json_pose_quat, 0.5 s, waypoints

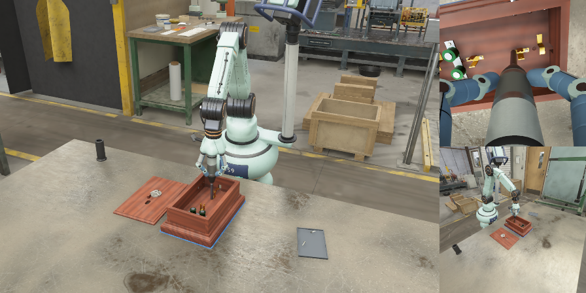R 408 59 163, -1 -1 -100, -75 66 0, 30, tips 0 -24 144, 24 11 145, -15 11 143. Base. Camera 1558 565 907, -82 -34 -45, -39 92 2
{"arm": {"position": [0.408, 0.059, 0.163], "rotation": [0.006, 0.409, -0.912, 0.003], "gripper": 0.030, "thumb": [0.000, -0.024, 0.144], "index": [0.024, 0.011, 0.145], "middle": [-0.015, 0.011, 0.143]}, "base": [0.000, 0.000, 0.000]}

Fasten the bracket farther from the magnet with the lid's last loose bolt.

{"arm": {"position": [0.407, 0.058, 0.157], "rotation": [0.008, 0.407, -0.913, 0.002], "gripper": 0.014, "thumb": [0.000, -0.008, 0.137], "index": [-0.005, 0.004, 0.132], "middle": [-0.002, -0.004, 0.134]}}
